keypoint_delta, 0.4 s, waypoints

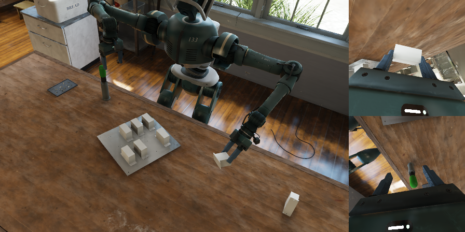R -265 808 1229, -1 100 0, -72 -1 -69, 82. L 287 986 804, -56 71 -43, 15 -42 -89, 66. Base. Camera 1091, 4 68 73, 100 -5 0

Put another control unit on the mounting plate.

R500500500500500499498499501 L400490530469488521531512479 B500500500
